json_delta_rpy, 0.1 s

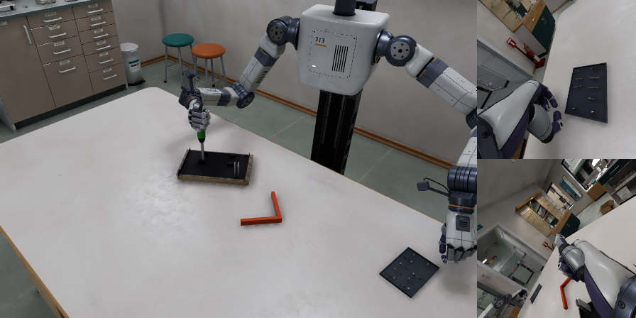R 522 -246 246, 3 100 -1, 100 -3 4, 0, tips 54 100 78, 22 36 68, 6 34 71, -11 38 76, -29 47 79. L 553 522 46, 0 0 -100, -95 -31 0, 1, tips 18 -35 106, 18 -59 108, 6 -44 74, -10 -40 66, -21 -39 60. Base. Camera 1403 373 856, -69 -41 -59, -51 86 0

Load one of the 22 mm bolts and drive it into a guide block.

{"right": {"position": {"x": -0.3, "y": -0.8, "z": 0.7}}}
